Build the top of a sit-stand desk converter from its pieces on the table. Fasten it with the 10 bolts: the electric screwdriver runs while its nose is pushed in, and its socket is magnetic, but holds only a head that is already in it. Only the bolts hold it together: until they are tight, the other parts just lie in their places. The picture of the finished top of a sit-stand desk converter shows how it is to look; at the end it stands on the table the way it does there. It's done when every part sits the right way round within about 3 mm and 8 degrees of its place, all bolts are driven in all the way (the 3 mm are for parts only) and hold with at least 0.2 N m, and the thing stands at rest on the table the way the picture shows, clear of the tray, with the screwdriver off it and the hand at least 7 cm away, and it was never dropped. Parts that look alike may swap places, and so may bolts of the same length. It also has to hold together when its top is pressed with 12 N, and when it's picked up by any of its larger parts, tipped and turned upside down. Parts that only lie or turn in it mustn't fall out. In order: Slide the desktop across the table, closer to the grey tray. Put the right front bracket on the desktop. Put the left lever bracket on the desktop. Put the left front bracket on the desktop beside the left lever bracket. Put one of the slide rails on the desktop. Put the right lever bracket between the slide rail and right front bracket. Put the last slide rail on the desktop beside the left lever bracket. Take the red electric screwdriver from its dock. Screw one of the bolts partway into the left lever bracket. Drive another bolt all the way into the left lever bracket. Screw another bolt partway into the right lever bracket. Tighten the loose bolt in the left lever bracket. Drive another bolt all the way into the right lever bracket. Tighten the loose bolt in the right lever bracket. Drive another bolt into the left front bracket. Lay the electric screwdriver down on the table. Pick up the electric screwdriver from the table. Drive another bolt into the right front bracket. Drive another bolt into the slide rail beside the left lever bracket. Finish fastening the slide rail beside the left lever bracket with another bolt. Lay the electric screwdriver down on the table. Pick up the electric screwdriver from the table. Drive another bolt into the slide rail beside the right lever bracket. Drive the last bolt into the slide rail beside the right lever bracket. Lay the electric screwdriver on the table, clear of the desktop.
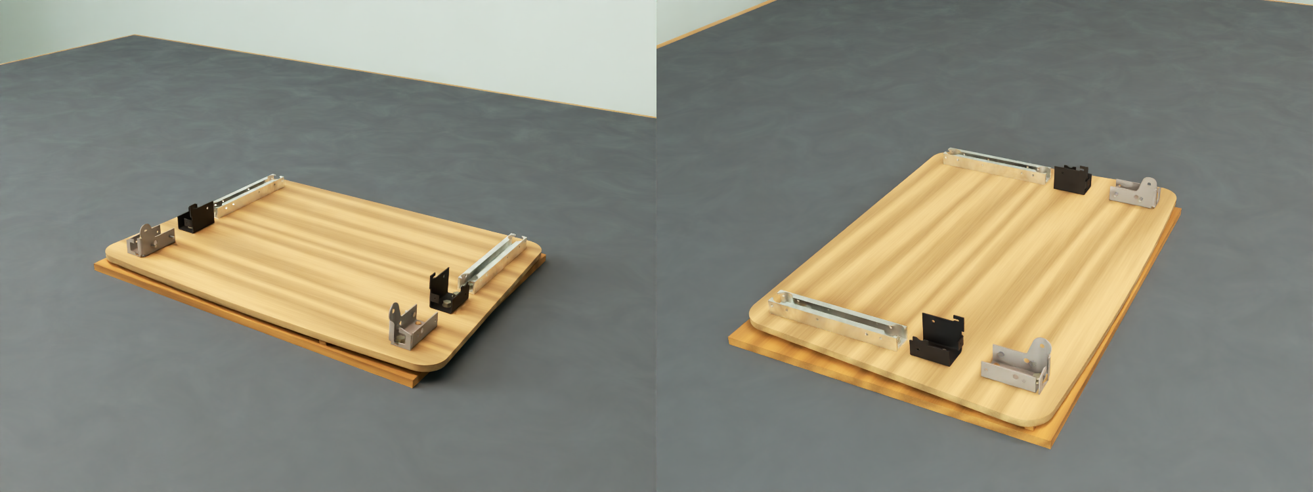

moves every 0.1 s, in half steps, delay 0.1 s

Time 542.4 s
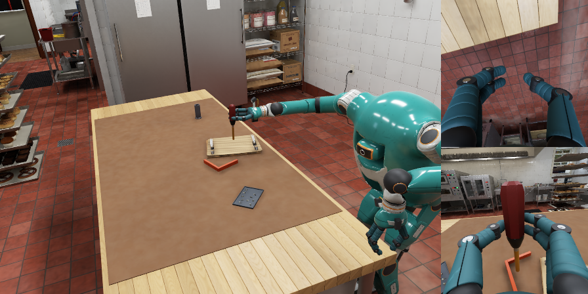C527 R502663653404500472472500596024t500479645i512521646m488521646e623674705 L611695450500600500600500507029t500524645i512478646m488477646e684626438

hold
hold
hold
hold
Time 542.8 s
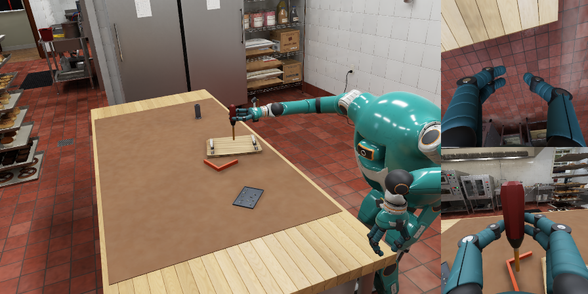C527 R502663653404500472472500596024t500479645i512521646m488521646e623674705 L611695450500600500600500507029t500524645i512478646m488477646e684626437

hold
hold
hold
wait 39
R493500493501502496500
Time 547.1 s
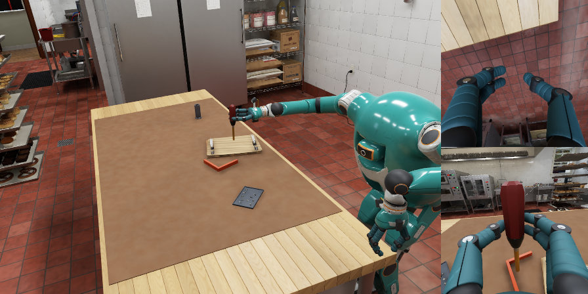C527 R502663653404500472472500596024t500479645i512521646m488521646e623674704 L611695449500600500600500507029t500524645i512478646m488477646e684626437

R483504483501506490500e469500492
R472508472504510484500
R464512462506514480500
R463510461506514477500e426482478
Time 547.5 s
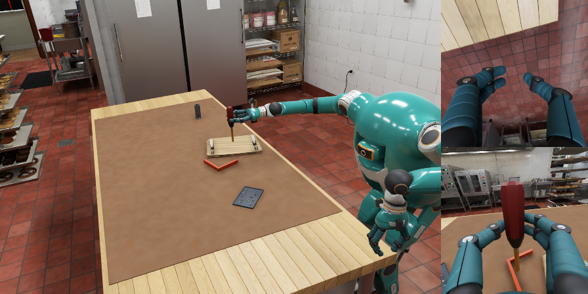C527 R498664648403509478477500597024t500479645i512521646m488521646e613673702 L611695449500600500600500507029t500524645i512478646m488477646e684626437

R466512461504514476500
R470516459503516475500e426488466
R472518458501516476500
R474518458501514476500
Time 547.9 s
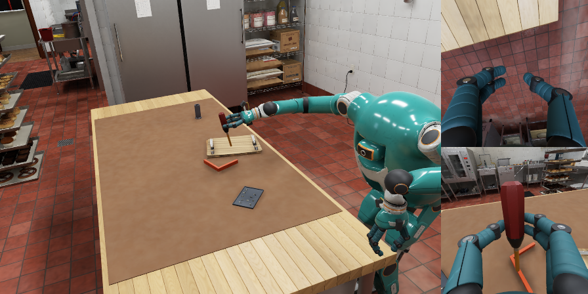C527 R490668640404527489489501599024t500479645i512521646m488521646e597670695 L611695449500600500600500507029t500524645i512478646m488477646e684626437

R479520456503514475500
R480518455501516473500
R480520452500516475500
R484522451498516476500
